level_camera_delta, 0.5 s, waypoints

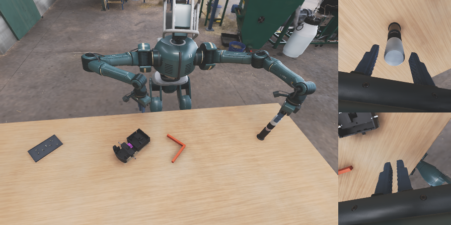R -114 711 631, 0 100 0, -75 0 66, 10. L 653 654 568, 0 100 0, 66 0 75, 56. Base. Camera 863, 5 75 65, 100 -6 0

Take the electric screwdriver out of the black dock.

L501562500500500500503
